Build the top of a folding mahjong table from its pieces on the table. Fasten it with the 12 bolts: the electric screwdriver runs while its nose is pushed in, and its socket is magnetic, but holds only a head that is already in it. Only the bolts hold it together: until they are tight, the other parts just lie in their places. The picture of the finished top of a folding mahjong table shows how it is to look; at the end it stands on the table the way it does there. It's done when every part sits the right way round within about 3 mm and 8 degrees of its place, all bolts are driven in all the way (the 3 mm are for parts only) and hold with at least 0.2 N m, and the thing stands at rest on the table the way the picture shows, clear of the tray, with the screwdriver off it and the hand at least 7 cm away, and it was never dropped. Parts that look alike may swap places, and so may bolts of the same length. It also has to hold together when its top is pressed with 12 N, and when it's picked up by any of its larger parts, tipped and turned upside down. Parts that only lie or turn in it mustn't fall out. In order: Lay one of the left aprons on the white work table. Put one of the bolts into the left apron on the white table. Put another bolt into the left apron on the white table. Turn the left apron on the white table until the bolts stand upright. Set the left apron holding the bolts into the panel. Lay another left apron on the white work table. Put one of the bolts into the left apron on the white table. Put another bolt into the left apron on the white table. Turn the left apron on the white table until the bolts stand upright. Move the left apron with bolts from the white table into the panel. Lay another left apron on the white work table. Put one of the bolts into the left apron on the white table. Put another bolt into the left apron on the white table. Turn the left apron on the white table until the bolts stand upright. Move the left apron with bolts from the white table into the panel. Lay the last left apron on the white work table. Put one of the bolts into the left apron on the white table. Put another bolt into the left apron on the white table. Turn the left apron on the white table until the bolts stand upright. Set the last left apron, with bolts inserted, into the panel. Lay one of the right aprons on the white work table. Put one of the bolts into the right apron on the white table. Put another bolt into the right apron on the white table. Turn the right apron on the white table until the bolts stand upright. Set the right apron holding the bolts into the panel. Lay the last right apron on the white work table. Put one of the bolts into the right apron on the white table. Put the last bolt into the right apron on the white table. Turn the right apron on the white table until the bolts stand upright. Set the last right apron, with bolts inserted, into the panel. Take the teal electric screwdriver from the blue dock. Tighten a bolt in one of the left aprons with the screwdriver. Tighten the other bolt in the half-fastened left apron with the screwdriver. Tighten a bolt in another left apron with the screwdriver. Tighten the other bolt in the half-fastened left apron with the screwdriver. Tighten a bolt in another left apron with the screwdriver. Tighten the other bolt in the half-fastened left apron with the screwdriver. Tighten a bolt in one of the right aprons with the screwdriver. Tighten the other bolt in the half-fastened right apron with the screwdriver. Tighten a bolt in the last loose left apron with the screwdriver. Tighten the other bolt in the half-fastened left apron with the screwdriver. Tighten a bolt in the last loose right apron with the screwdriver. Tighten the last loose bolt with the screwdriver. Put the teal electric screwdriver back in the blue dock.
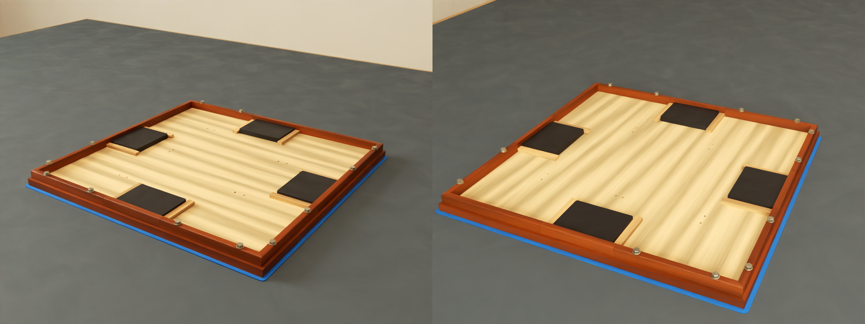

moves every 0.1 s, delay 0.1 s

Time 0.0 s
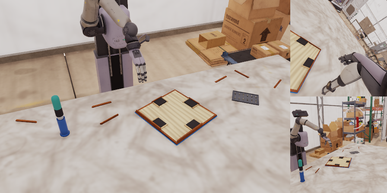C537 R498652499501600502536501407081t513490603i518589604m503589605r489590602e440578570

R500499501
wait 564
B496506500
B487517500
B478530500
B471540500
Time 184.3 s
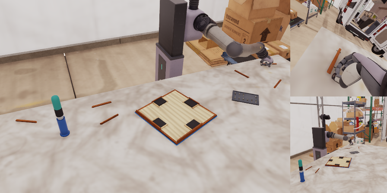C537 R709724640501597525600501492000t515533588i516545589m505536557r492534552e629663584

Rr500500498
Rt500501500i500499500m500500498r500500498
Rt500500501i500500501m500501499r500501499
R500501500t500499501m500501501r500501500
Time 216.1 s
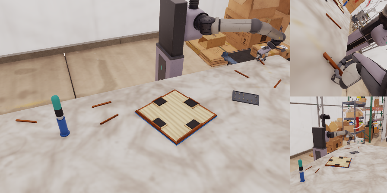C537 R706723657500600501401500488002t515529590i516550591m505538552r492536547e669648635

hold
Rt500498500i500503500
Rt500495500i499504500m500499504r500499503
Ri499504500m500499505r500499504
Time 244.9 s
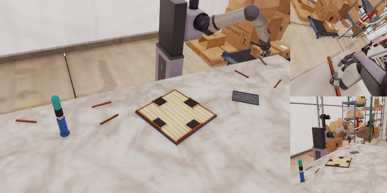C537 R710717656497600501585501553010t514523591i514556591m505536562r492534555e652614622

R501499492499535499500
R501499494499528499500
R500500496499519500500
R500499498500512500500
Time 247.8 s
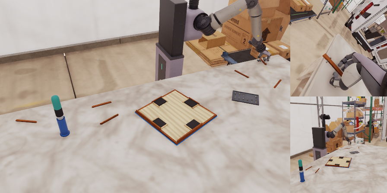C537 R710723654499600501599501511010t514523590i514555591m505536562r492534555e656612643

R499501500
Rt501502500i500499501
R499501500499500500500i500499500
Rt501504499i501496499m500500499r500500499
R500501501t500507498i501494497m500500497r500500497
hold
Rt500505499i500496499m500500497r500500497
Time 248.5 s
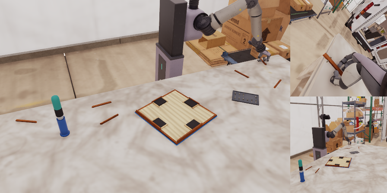C537 R710724654499600501599501511002t515529589i515550589m505536560r492534553e657613643

Rm500500497r500500498
R499500501t500503499r500500498
R499501501i500497499m500500497r500500498
R499502500t500502500i500497500r500500498
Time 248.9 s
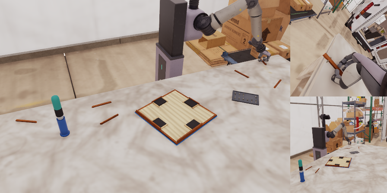C537 R710724654499600501599501511000t515530589i515550590m505536556r492534551e657613643

R499502500t500501500i500498500m500500498r500501498
R499502500t500500501i500499501m500501499
Rm500501501r500501500
Rt501503499i501497499
Rt501504498i501496498m500501500r500501500
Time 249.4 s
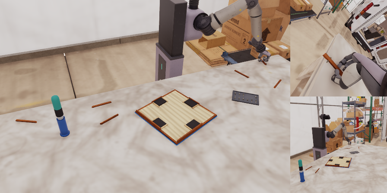C537 R710724654499600501599501511001t514530589i515549590m505537555r492535549e657613643

Rm500500498r500501499
Rt500505499i500495499m500500498r500501498
hold
hold
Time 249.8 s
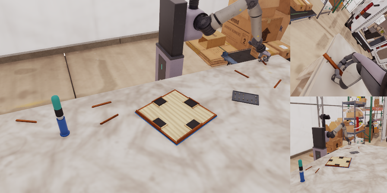C537 R711724654499600501599501511000t515530589i515549590m505537554r492536547e657613643

Ri501495498
Rm500501499
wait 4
R499500500
R499498500
R499495500
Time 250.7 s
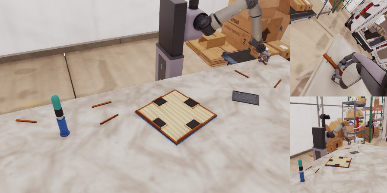C537 R711724654499600501599501511000t514531589i516549590m505538553r492536547e657613643

R498492501
R495490502t501505498i501494497
R493491502
R492496502
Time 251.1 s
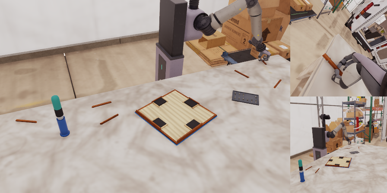C537 R710722654499600501599501511000t514531590i516548591m505538553r492536547e656611643

R493502502
R495505502
R498505501
R499503501
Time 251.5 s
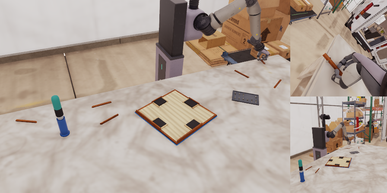C537 R708722655499600501599501511000t515531590i515548591m505538553r492536547e655610644

R499502501
hold
Rt501504499i501496498
Rt500501500i500499500
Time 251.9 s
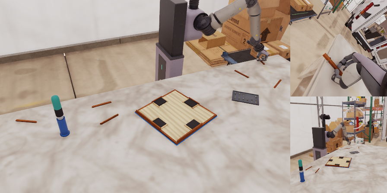C537 R708723655499600501599501511000t515531590i515548591m505538553r492536547e656611644

R500499500t500499500i500501500
Rt500497500i500503500
hold
hold
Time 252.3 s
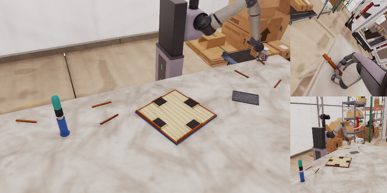C537 R708723655499600501599501511003t515529590i515550591m505538553r492536547e656611644

Rt500496500i499504500m500499502r500499502
Rt500496500i499504500m500499505r500499504
Rr500498505
Rm500500505r500499505
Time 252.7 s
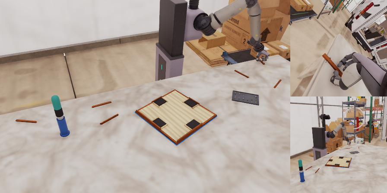C537 R708723655499600501599501511009t515525590i515554591m505537556r492535550e656611644

R499498501t500499500m500500505r500499504
R499494501m500499504r500500503
R499490501500496500500
R499489502500488500500m500500501
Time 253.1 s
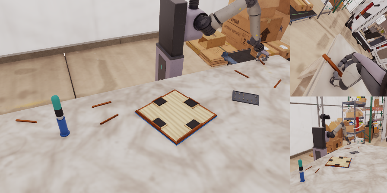C537 R708723655499600501599501511010t515524590i515555591m505537561r492534555e655611644

R498490504500479500500
R499494506500470500500
R499496508500465500500
R499498508501462500500
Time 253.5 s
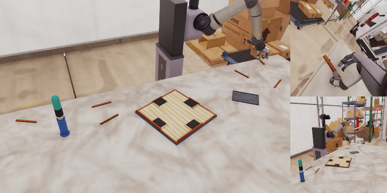C537 R707720656498600500593501537010t515524590i515555591m505537562r492534555e653612628

R499499508501462500500
R499499507500461500500
R499499507500461499500
R499499506500462499500
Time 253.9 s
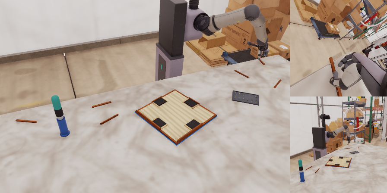C537 R707719660498600500566501575010t515524590i515555591m505537562r492534555e650627607

R499499505501462500500
R499498506500462500500
R498498507500462500500
R498499508500461500500
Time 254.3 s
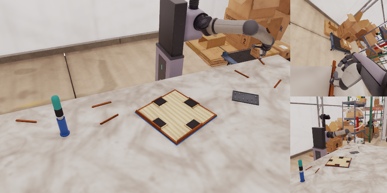C537 R707719661499600500531500595010t515524590i515555591m505537562r492534555e650638601

R498499508501461500500
R499499508501461500500
R499499508501461500500
R498499508500461500500
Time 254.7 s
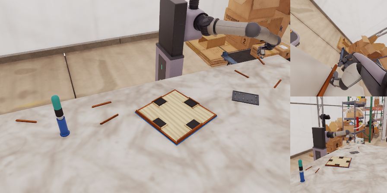C537 R707719664499600500480499598010t515524590i515555591m505537562r492534555e658643609

R498500508500462500500
R498499508500462500500
R499499508500462500500
R498499508500461500500
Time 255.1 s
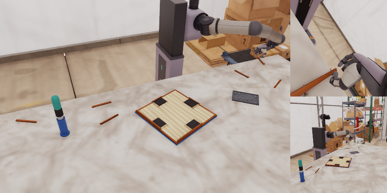C537 R706719667499600501438499578010t515524590i515555591m505537562r492534555e664645620

R498499508499461500500
R498499508499461500500
R499499508500462500500
R498499508500463500500
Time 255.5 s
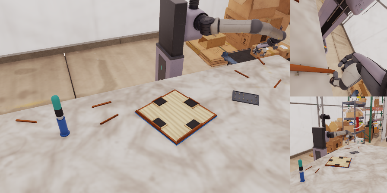C537 R706719670499600500409499542010t515524590i515555591m505537562r492534555e668647633

R499499507500465500500
R499499506500469499500
R499500505500474499500
R499499503500482499500
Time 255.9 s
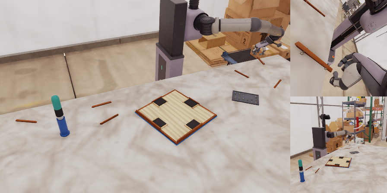C537 R706719672499600501400499502010t515524590i515555591m505537562r492534555e670648641

R498499502499488500500
hold
hold
hold
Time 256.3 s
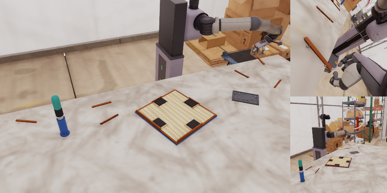C537 R705719672499600500401499488010t515524590i515555591m505537562r492534555e670648643

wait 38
R500500500
R501502496500502500500
R502505492500504500500
R502508490500505500500
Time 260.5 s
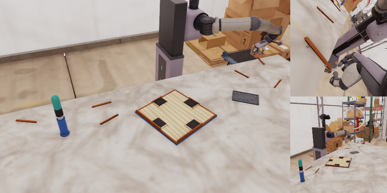C537 R706719672499600500401499488010t515524590i515555591m505537562r492534555e670648643

R502510492500504500500
R501510496500503500500
R500509499
R500506500
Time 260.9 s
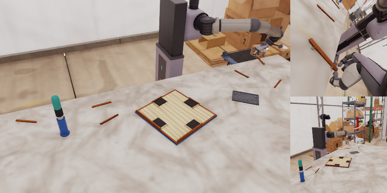C537 R707723669499600501400499494010t515524590i515555591m505537562r492534555e670651643

R499504500
hold
Rt500499501
Rt500503501i500497500
Rt500502501i500498500
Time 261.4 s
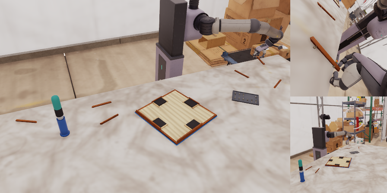C537 R707724669499600501400499494010t515524589i515555591m505537562r492534555e670651643

Rt501505499i501495498m500500498r500500498
Rt501509497i501492497m500500497
Rt501509497i501492497r500500497
Rt501507498m500500497
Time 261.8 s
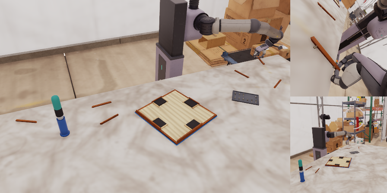C537 R707724669499600501400499494001t515529588i515549589m505537560r492534554e670651643

Ri501494498r500500498
Rt500506498m500500497r500500498
Rt500507498i501493497r500500498
Ri502492496m500500497r500500498
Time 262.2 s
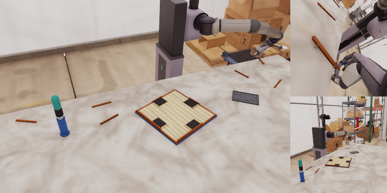C537 R707724669499600500400499494000t515530589i515549590m505537556r492534551e670652643

Rt501508497r500500498
R499500501m500500498r500501498
Ri501491496m500501498
Rr500501499
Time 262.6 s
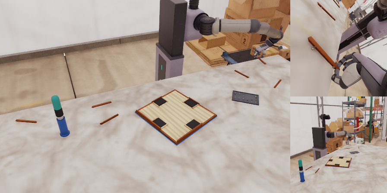C537 R707724669499600501400499494000t515531589i517549591m505537554r492535548e670651643

Rr500501499
hold
R499500501500500499500
R499498500500500498500
R499496500500500496500
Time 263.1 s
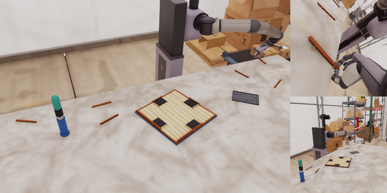C537 R707724669500600500400500494000t515531589i517549591m505538553r492536547e670651642

R499496500500500490500e496486481
R499496500501501484500
R499496501501501479500
R498495501501502477500
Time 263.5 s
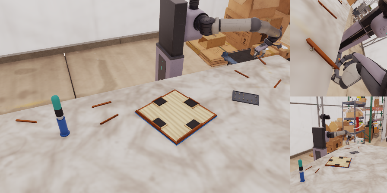C537 R707724669512599501401512495000t515530590i517548591m505538553r492536547e668645635

R498496501501501477500
R498497501501501477500
R498498501501501477500
R498498501500502476500t502509496i500491494
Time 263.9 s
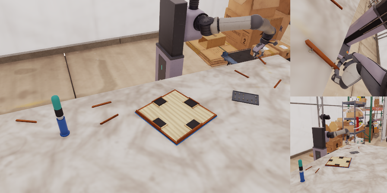C537 R708723669536593501407536497000t515530590i517548591m505538553r492536547e666639628

R498498501500502476500e489486484
R498498501500502476500i501491495
R498499501501501477500
R498499501500501477500
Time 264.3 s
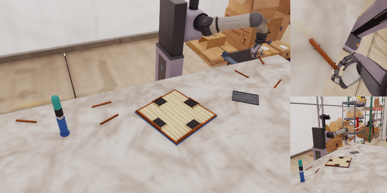C537 R709722669564577500423564499000t516530590i515548591m505538553r492536547e661632622

R498499501500501477500
R498499501499501477500t501510495e497490503
R499499501500501477500
R499499501500501477500
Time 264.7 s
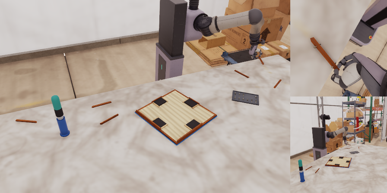C537 R709721669583556499444583500000t516530590i516548591m505538553r492536547e660628622

R499499501500501476500
R499499501499502476500e506515498
R499500501499502476500
R500499501500501477500
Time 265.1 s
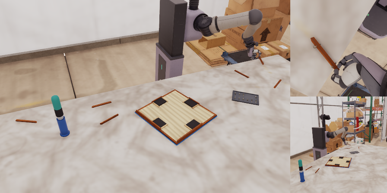C537 R709720668595532497468595500000t516530590i516548591m505538553r492536547e662632622

R500499502500501480500
R500499502500501483500
R500500501500500488500
R500500501500500492500
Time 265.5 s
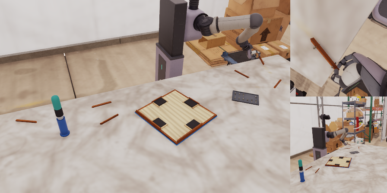C537 R710720668599511496489599500000t516530590i516548591m505538553r492536547e664636624

hold
hold
hold
hold
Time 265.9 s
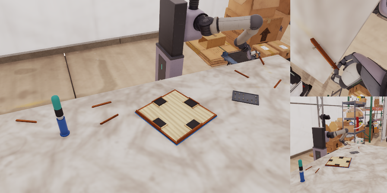C537 R710720668600504496496600501000t516530590i516548591m505538553r492536547e664638625

hold
hold
hold
hold
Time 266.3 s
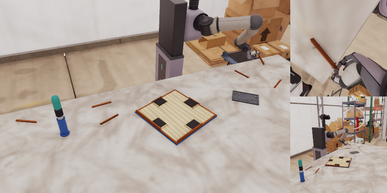C537 R710720668600504496496600501000t516530590i516548591m505538553r492536547e664638625

hold
hold
hold
hold
hold
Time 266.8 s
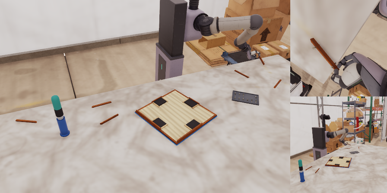C537 R710720668600504496496600501000t516530590i516548591m505538553r492536547e664638625

Rt500510495
hold
hold
R499500500498500500500
